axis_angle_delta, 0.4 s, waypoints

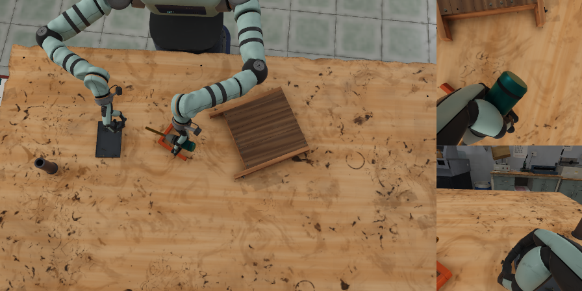R 626 -189 93, 17 61 -78, 90 -42 -13, 0, tips 15 33 90, 16 44 91, 5 36 58. L 731 16 150, 82 -42 -39, 32 -24 92, 0, tips 10 -44 99, 15 -41 103, 4 -32 97. Base. Camera 1035 175 1466, -25 -1 -97, -5 100 1

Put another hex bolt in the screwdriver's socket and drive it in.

right position: -0.2 0.9 0.5; rotation: 0.67 -0.31 0.67 4.6; thumb: 0.0 0.1 -0.1; index: 0.0 -0.1 -0.1; middle: 0.0 0.0 0.1
left position: 0.3 -0.2 -0.3; rotation: -0.83 -0.52 0.22 0.3; thumb: 0.7 -1.6 -0.9; index: 0.1 1.0 -0.5; middle: 0.0 0.0 0.1
base: 0.0 0.0 0.0
